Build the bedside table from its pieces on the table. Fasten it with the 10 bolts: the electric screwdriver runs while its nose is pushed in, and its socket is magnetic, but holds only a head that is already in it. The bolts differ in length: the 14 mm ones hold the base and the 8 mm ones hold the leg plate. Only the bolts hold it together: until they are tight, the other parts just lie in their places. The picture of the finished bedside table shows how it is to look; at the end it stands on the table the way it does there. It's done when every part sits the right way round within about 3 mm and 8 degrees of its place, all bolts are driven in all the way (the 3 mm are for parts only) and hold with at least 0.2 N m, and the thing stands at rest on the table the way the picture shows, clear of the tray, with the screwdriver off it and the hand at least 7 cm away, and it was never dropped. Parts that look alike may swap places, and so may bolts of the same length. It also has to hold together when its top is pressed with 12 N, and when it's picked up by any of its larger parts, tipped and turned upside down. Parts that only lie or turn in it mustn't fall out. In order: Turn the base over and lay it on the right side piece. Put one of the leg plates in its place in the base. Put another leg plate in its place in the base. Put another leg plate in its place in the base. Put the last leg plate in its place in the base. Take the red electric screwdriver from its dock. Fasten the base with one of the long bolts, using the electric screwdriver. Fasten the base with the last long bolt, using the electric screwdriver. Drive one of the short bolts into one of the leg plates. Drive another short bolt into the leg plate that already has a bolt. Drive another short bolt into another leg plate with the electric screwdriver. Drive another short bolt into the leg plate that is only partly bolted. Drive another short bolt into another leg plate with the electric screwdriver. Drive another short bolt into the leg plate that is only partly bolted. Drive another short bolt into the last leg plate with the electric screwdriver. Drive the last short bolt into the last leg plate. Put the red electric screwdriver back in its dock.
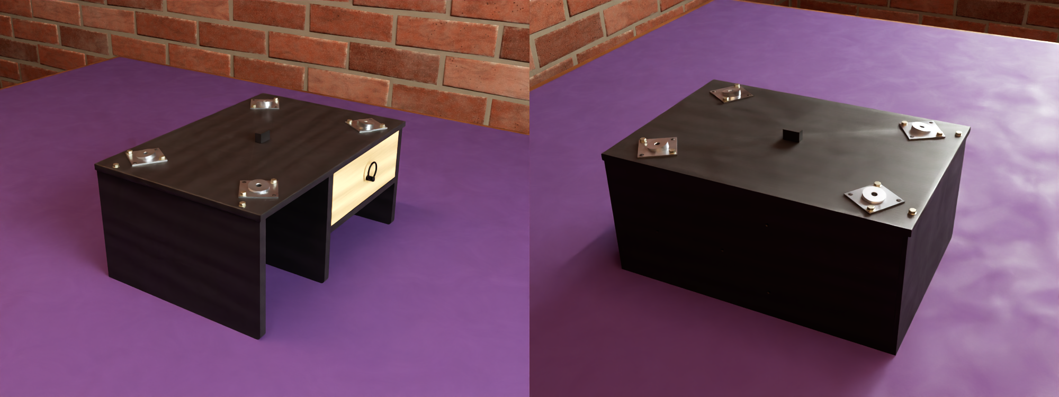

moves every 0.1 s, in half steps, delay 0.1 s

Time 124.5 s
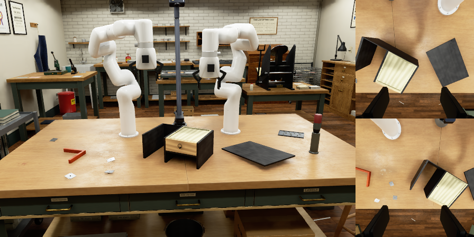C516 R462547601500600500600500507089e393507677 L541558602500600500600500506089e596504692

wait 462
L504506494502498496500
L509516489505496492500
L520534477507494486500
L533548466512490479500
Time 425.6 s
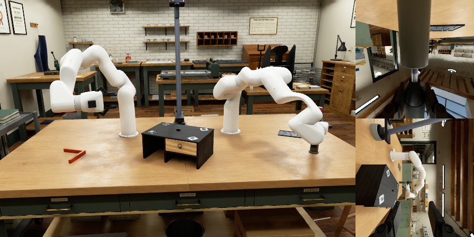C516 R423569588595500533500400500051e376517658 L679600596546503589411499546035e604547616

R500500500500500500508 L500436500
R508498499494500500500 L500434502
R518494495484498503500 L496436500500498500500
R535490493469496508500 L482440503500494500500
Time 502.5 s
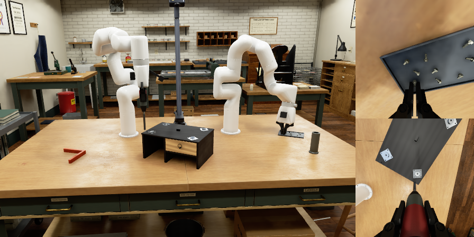C516 R459566583502600500510499401036e401504674 L664638665487598485574500433004e598504672

R502498496 L502502504500498500495
R504498498 L502502504
R504498502 L502502504
R502502502
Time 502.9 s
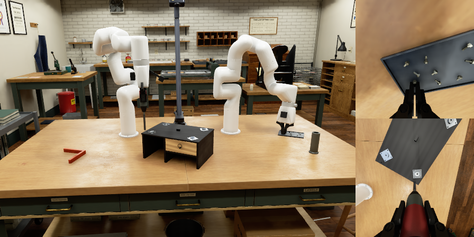C516 R459566583502600500510500400036e402504673 L664638665487598485575500434002e599504671

R498504502 L500502502
hold
hold
hold
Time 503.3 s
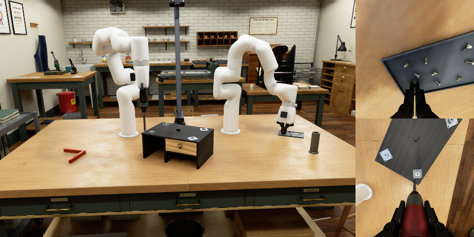C516 R459567583502600500510500401036e402504673 L664638665487598485575500434002e599504670

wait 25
R500500500
R500506500
R500510500
R500512500
R500514500
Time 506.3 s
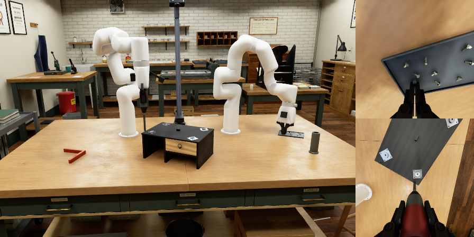C516 R459567583502600500510500401036e402504673 L664638665487598485575500434002e599504670

hold
R498510500
hold
hold
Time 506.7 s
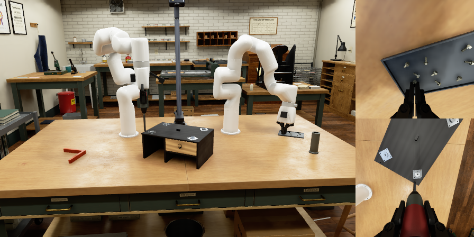C516 R459568583502600500510500401036e402504673 L664638665487598485575500434002e599504670

R500510502
hold
Re507498509
R500510500
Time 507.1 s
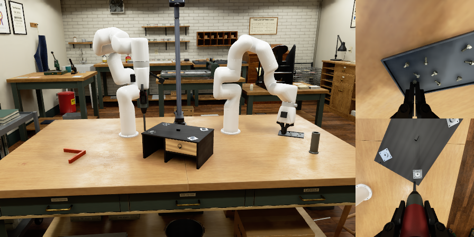C516 R459568583502600500510500401036e402504673 L664638665487598485575500434002e599504670

R500512500
hold
hold
hold
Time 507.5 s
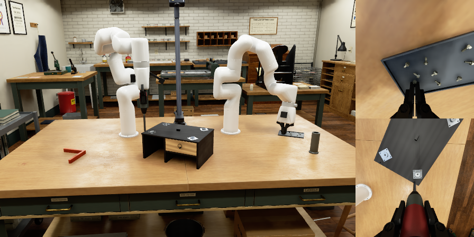C516 R459568583502600500510500401036e403504674 L664638665487598485575500434002e599504670

R498512502
hold
L498494500500502500500
R500512500 L498486498
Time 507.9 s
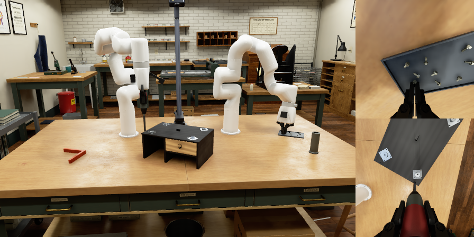C516 R459568583502600500510500401036e403504674 L664638665487598485575500434002e599504670

L497476488500508502500e490492585
L490470471498520504500
L483470455498536506500
L473476438497550508500
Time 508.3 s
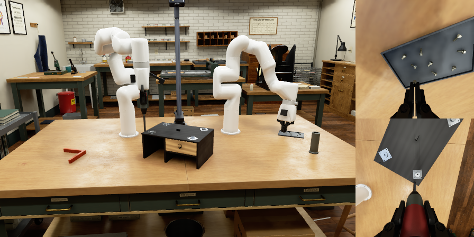C516 R459569583502600500510500401036e403504674 L663634662485598486570500428002e596503686

R498512502 L465482425495560510500
L462486423493562512500
R500512500 L456486422489564513500
R500512500 L453486426487562515500
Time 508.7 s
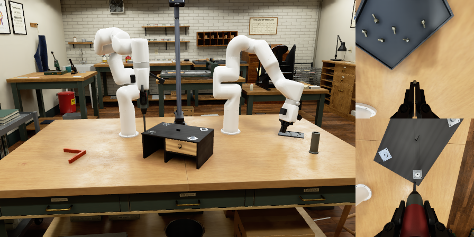C516 R459569583502600500510500401036e403504674 L655629645472596492528500404002e597503681

L447486428485560515500
L443490432485560515500
L440490439483560517500
L436488439481560519500
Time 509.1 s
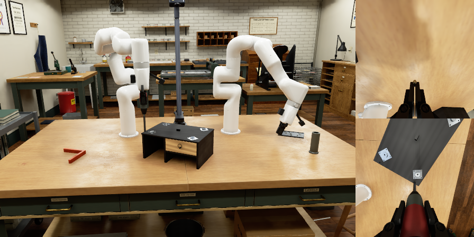C516 R459569583502600500510500401036e403504674 L645627631461592497487491401002e595503671

L434486445479558518500
R498512500 L428484448476558520500
L427484454474554520500
L423486456474554522500
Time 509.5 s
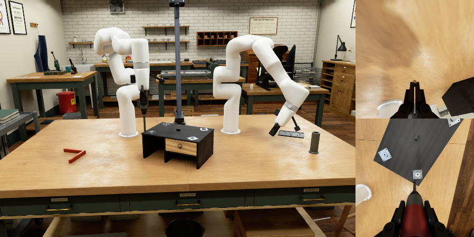C516 R459569583502600500510500401036e403504674 L628623617447585504444469423002e592504664

R500512502 L425486462472552522500
L420488468470552524500
L420488472468550524500
L414486476466550526500
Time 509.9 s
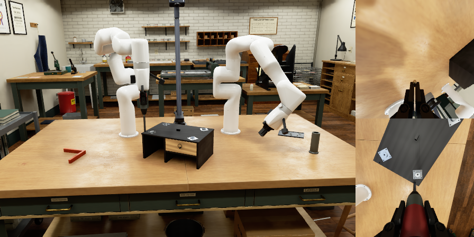C516 R459569583502600500510500401036e403504674 L613621610438578510428448454002e591505661

R498512500 L415486482466548528500
L415488488464548527500
L418486492464544527500
L414484496462542529500
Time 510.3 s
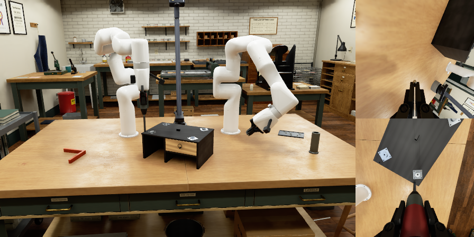C516 R459569583502600500510500401036e403504674 L594618606428568516431428498002e589505659

L416484502460540529500
L415486508460540531500
L419486512458538531500
L416486518457536533500
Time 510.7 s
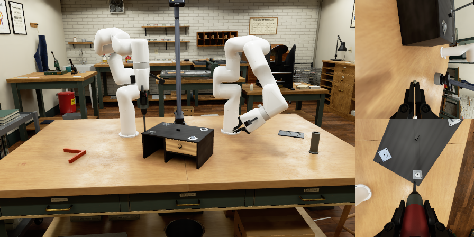C516 R459569583502600500510500401036e403504674 L575614606421557521454421541002e587505660

L420486524455532533500
L422486530455532533500
L423486534453530535500
L427488535453528535500
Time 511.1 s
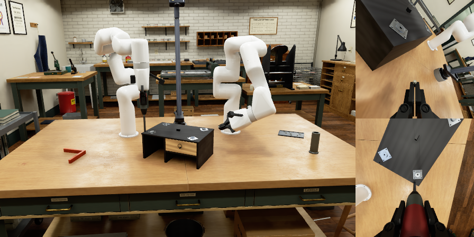C516 R459569583502600500510500401036e403504674 L555611612414543527493437577002e586504662

L431488539453526535500
L435488543455524535500
L441490542462518531500
L447494536470514524500
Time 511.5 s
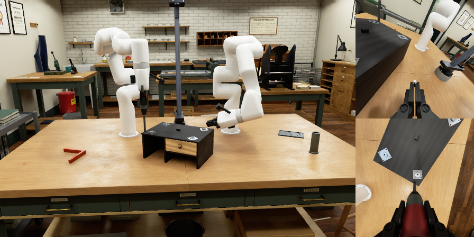C516 R459569583502600500510500401036e403504674 L542609620410531531519465592002e585504662

L462498521481508515500
L477502512492504505500
L492502505
L498500502500500500500
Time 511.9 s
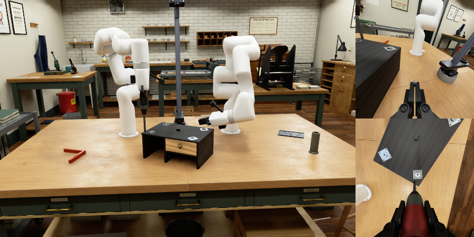C516 R459569583502600500510500401036e403504674 L533608626409525533530483594002e583504663

hold
hold
hold
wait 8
R500504502
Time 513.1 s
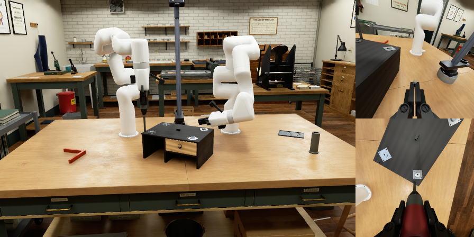C516 R459569583502600500510500401036e403504674 L533608626409525533530483594002e583504663

R498496502
R498486502
R498480502
R506474502
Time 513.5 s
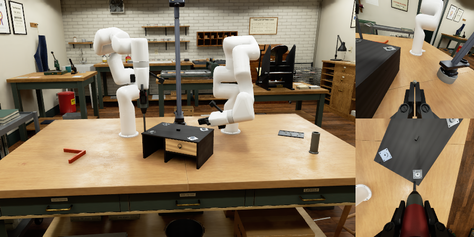C516 R459568583502600499510499401036e403504675 L533608626409525533530483594002e583504663

R516476507
R533482520
R552476532
R571478545
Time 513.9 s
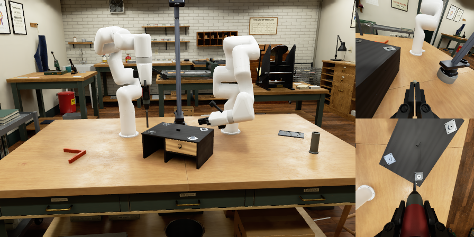C516 R464563586502600500510500400036e403504674 L533608626409525533530483594002e583504663

R578482552
R584486558
R586488561
R588492561
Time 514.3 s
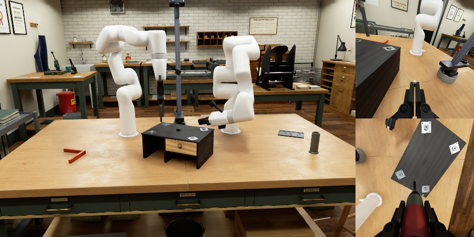C516 R482559598502600500510499400036e406503674 L532608626409525533530483594002e583504663

R586490557
R588494557
R586502555
R586506559
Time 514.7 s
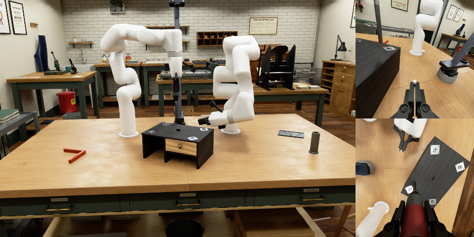C516 R501558610502600500510500400036e412502672 L533608626409525533530483594002e583504663

R584504558
R580504554
R573506550
R553506538
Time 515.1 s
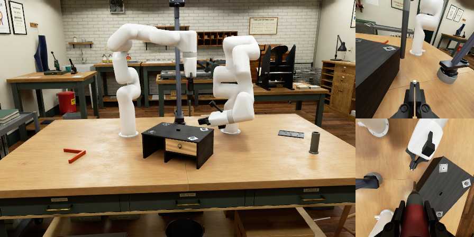C516 R521560624501600500510500400036e423502668 L532608626409525533530483594002e583504663

R534504525
R517502511
hold
hold
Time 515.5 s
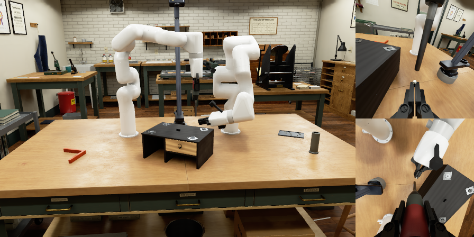C516 R525561628502600500510500401036e426502668 L533608626409525533530483594002e583504663

hold
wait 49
L496498500
L492494501
L490492503
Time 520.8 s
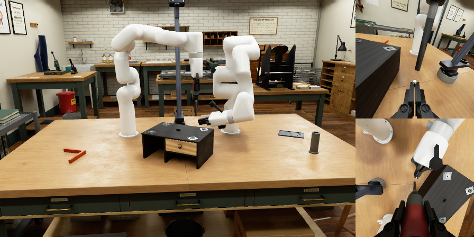C516 R525561628502600500510500401036e426502668 L532608626409525533530482594002e583504664

L490492503498500498500
L490492503
L492492503
L494494502
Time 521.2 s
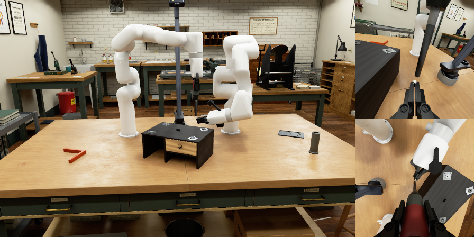C516 R525561628502600500510500401036e426502668 L530606626409526533529483594002e584503667

L496494500
L500494500
L502494500
L502496500
